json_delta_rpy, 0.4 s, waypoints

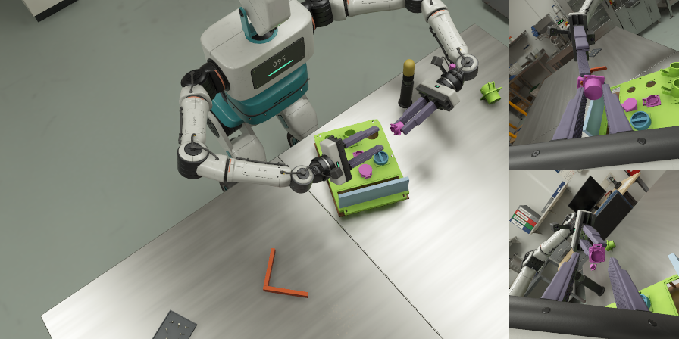R 534 49 240, 6 99 -14, 53 -15 -84, 49. L 540 146 214, 2 -97 -24, -89 9 -45, 28. Base. Camera 1211 -631 1663, -49 21 -85, 58 80 -14

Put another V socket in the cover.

{"right": {"position": {"x": 2.4, "y": 3.2, "z": 0.0}, "rotation": {"roll": 0.1, "pitch": 0.0, "yaw": -0.2}}, "left": {"position": {"x": 1.2, "y": -25.6, "z": 16.0}, "rotation": {"roll": -7.9, "pitch": 10.1, "yaw": 0.4}, "grip": 0.13}, "base": {"forward": -0.1, "left": 0.0, "turn_left": 0.0}}
